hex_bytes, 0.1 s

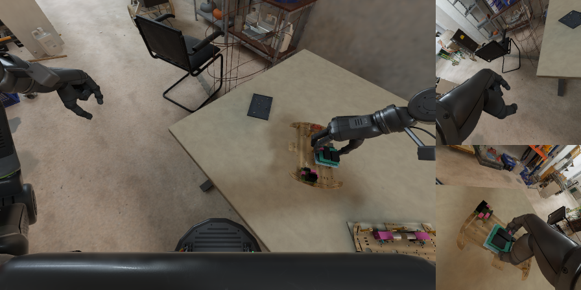R 333 447 259, 1 100 0, -97 1 26, 47, tips 15 15 124, 24 77 125, 6 78 125, -10 43 56, -22 42 51. L -329 330 322, 0 100 0, -17 0 -98, 23, tips 15 -21 124, 16 -74 126, 6 -44 74, -10 -40 66, -21 -39 60. Base. Head 0 55. Camera 588, 0 85 53, 100 0 0

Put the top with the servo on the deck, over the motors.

8067F3800800800800AA780080080080080080080080080080080080080080080080C8087F9800800800C2180080080080080080080080080080080080080080080081981C7C8800800
